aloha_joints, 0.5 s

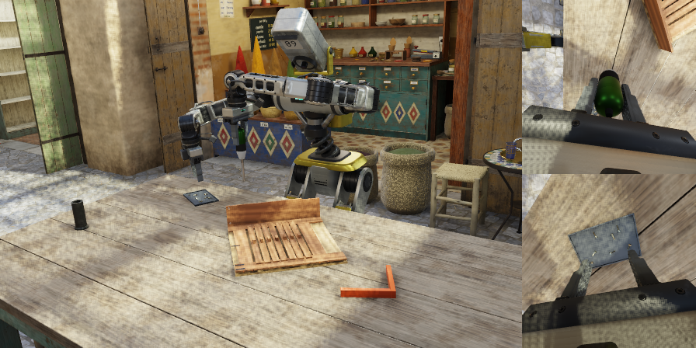R joints 52 63 -53 107 -100 99 -111, 398 -309 96, -8 4 -100, 51 86 0, 60. L joints 104 -1 -86 79 104 -97 -9, 401 -81 260, -1 0 -100, 100 -1 -1, 36. Torso joints 365. Base. Camera 1705 1019 677, -75 -59 -30, -60 80 -6
[1.812, -0.014, -1.499, 1.374, 1.810, -1.686, -0.164, 0.32, 0.911, 1.094, -0.932, 1.866, -1.752, 1.719, -1.929, 0.54, 0.365, 0.000, 0.000, 0.000]

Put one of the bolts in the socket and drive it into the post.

[1.814, -0.014, -1.498, 1.374, 1.811, -1.688, -0.164, 0.23, 0.880, 1.134, -0.942, 1.915, -1.829, 1.647, -1.988, 0.54, 0.365, 0.000, 0.000, 0.000]
